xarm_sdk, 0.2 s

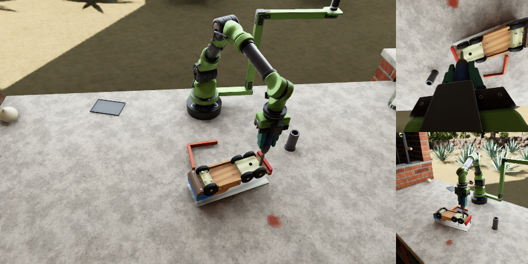R 438 166 982, 2 0 -100, 12 -99 0, 33. Camera 1060 -115 1685, -70 6 -71, 7 100 1
arm.set_servo_cartesian([438.3, 166.0, 981.5, 179.9, -0.9, 7.2])
arm.set_gripper_position(294)

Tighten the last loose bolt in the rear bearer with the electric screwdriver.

arm.set_servo_cartesian([438.4, 166.0, 976.2, 180.0, -0.9, 7.1])
arm.set_gripper_position(203)
